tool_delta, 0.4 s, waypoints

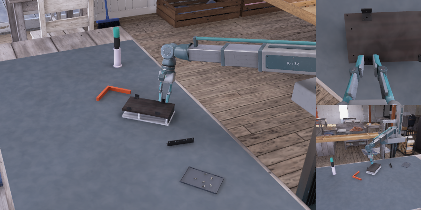R 51 1025 1676, -10 95 -28, -96 -2 28, 20. Base. Camera 1097, 1 54 84, 100 -2 0

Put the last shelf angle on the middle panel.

R500500501500500500515 B500500500
